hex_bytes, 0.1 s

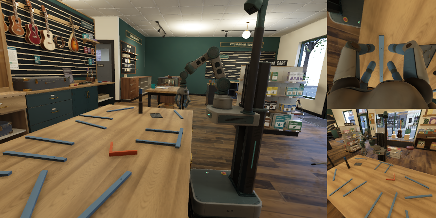R 172 282 1485, 0 100 0, -81 0 58, 56, tips 0 -37 158, 38 0 157, 0 38 157, -37 0 157. Base. Camera 398, 1 21 98, 100 -4 0

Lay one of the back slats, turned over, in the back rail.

7D682782E800800800A6B800800800800800800800800800800800800800800800
